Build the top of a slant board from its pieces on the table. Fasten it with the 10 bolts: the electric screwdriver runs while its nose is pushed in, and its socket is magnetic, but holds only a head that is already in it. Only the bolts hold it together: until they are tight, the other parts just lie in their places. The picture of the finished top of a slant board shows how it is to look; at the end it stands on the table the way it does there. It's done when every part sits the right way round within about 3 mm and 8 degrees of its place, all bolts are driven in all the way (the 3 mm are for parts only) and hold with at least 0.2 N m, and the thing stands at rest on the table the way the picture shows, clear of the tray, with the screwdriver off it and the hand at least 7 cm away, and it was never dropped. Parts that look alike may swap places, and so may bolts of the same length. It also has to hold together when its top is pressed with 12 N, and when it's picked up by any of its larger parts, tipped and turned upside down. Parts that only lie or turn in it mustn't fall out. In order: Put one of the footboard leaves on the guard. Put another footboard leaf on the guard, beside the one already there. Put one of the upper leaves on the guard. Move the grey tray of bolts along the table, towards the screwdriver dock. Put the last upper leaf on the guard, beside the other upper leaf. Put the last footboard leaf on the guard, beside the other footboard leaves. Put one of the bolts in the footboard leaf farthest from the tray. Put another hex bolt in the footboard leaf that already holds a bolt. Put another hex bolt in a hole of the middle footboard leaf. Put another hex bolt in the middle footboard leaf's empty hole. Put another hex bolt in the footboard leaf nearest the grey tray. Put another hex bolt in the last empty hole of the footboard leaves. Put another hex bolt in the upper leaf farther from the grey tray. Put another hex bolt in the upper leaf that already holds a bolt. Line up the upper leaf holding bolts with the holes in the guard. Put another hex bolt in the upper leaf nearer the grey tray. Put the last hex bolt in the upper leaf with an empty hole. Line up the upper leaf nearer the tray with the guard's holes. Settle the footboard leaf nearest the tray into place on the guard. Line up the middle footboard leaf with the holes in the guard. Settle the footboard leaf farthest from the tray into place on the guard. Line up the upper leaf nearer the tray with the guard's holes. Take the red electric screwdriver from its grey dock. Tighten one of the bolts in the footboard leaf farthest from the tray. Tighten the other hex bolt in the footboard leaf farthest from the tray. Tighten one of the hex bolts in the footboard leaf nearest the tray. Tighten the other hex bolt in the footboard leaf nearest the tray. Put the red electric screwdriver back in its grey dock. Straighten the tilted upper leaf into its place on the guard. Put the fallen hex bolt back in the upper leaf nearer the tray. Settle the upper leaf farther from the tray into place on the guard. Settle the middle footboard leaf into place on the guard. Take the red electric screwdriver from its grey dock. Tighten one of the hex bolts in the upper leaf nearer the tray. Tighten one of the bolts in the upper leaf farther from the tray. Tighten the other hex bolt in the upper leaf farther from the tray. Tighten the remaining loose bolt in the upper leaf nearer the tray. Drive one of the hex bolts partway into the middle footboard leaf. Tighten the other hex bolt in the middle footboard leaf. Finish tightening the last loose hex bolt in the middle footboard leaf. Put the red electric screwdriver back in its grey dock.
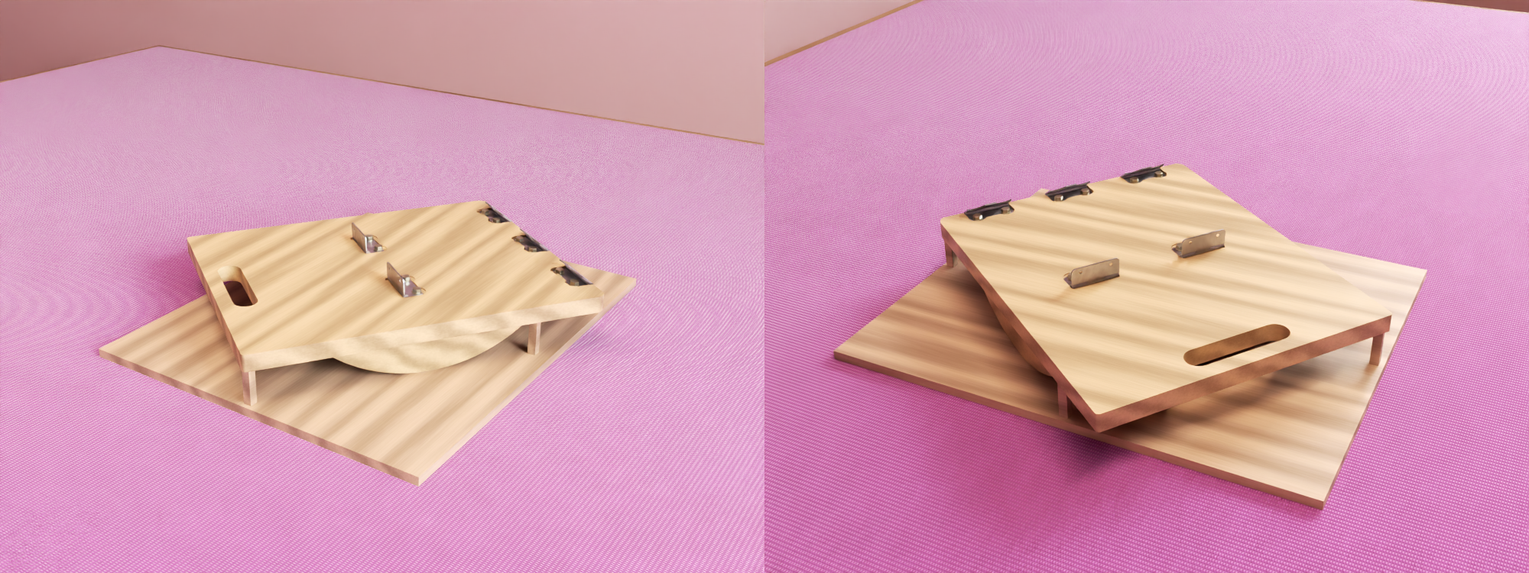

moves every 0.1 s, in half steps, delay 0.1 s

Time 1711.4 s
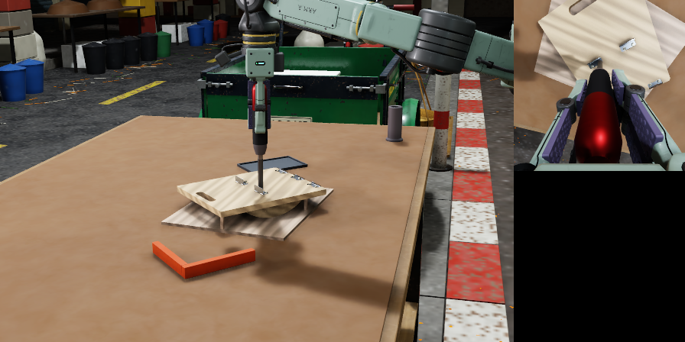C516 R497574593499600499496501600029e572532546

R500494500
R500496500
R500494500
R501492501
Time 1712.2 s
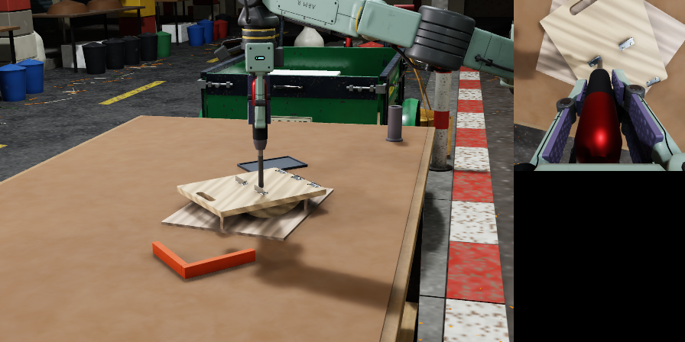C516 R497572594499600499497501600029e572530547

R501486499
R500484500
R500484500
R500490500
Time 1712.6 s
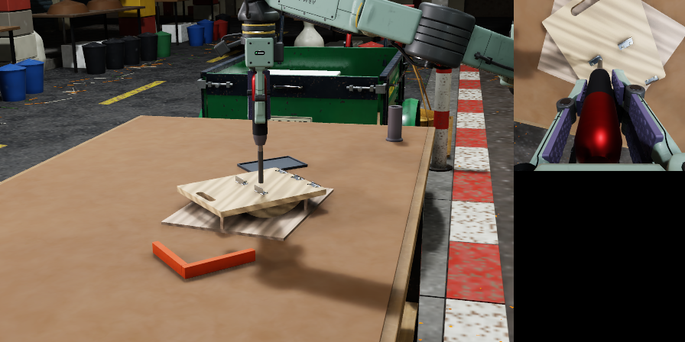C516 R497569594499600499497501600029e572529547

R499494504
R493496518
R484496535
R478498552
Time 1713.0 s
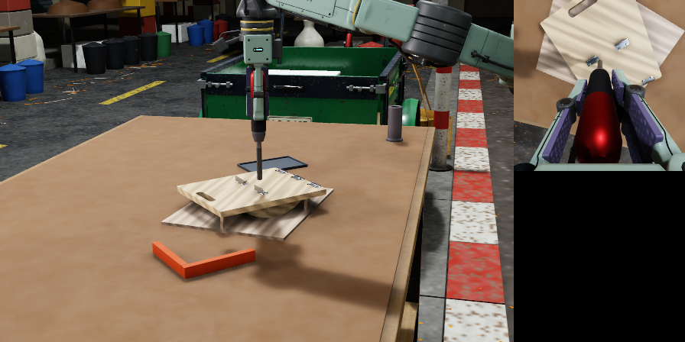C516 R496568596500600499496501600029e571529549

R477498559
R481498549
R488498534
R494498514
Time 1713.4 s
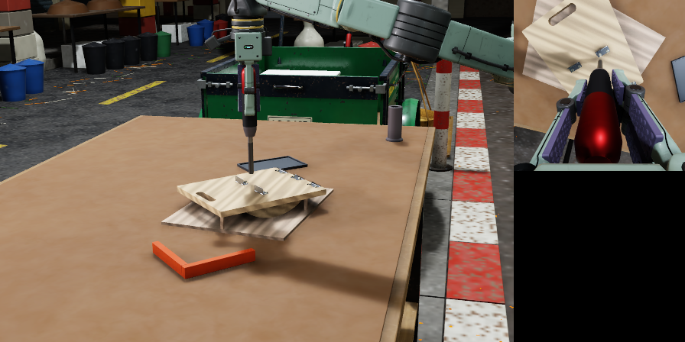C516 R492568607500600499497501600029e565528557

hold
R500498500
hold
hold
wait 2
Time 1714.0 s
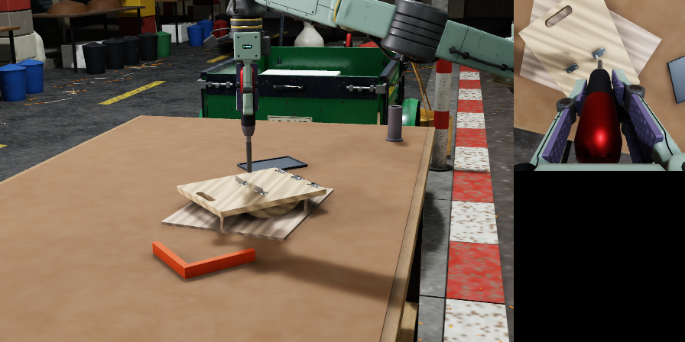C516 R491568608499600499497501600029e564528559

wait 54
R499502496
R493514487
R492520483
R494512489
hold
